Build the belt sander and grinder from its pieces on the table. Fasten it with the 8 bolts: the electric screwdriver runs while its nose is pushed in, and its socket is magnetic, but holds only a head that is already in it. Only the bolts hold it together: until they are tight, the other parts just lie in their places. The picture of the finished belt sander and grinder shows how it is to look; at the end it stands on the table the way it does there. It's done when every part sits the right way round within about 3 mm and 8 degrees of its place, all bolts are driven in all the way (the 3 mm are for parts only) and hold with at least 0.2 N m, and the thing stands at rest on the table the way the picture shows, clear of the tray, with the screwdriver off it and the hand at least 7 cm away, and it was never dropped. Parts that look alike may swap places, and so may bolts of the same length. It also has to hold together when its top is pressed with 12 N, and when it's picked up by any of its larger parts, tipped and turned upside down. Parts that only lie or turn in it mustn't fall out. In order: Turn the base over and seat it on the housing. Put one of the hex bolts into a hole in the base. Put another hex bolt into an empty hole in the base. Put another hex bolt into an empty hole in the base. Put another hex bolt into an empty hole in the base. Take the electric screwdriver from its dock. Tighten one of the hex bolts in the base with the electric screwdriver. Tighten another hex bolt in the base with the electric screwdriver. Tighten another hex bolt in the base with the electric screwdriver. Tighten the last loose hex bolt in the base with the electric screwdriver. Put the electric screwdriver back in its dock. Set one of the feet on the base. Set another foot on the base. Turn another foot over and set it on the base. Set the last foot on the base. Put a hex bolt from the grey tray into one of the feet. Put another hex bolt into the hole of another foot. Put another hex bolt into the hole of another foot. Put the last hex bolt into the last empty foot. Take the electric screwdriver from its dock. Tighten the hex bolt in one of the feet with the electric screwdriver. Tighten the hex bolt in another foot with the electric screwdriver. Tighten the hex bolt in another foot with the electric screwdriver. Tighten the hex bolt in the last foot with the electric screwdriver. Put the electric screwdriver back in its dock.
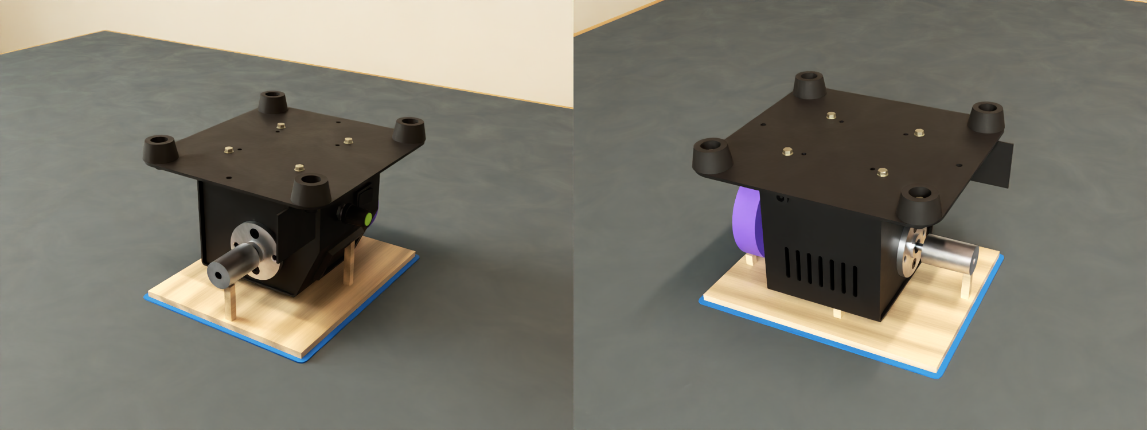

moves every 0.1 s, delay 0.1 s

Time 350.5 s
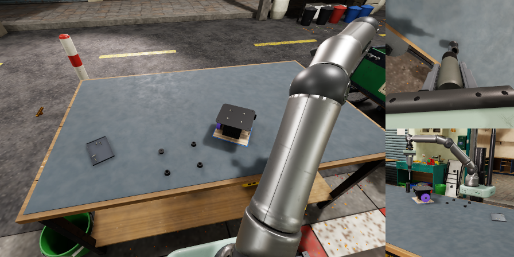C546 R627609393499600499556501583036e565558327

R514512498
R504507499501501499500
hold
R499499500500500500500
hold
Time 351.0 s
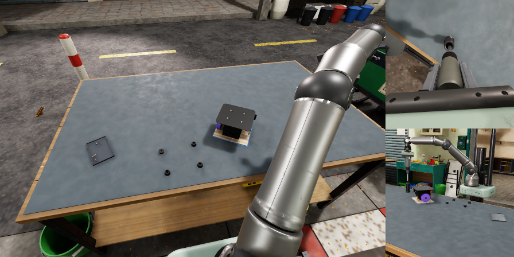C546 R630613393500600500557500582036e567560327

hold
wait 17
R500504499
R500512499
R500518499
R500522499
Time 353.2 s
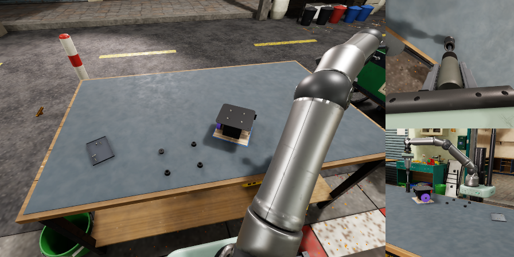C546 R630618392500600500557501582036e567559328

R500524500
R499525500
R499525500
R500524501
R501520501
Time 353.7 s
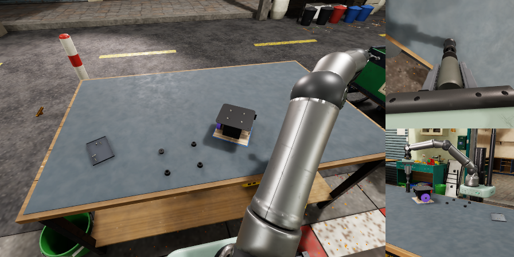C546 R630633393500600500557501582036e566561330

R500514500
R499506499
hold
hold
R501499500
hold
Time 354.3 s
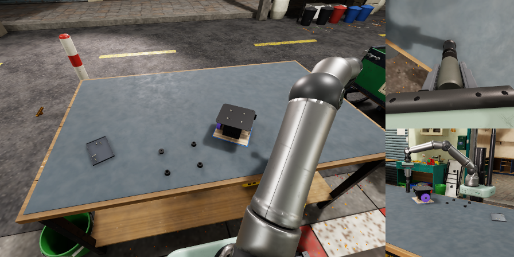C546 R630637393500600500557500582036e566562330

R500499500
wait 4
R500501499500500501500
R500502499
R500502500
R500501500
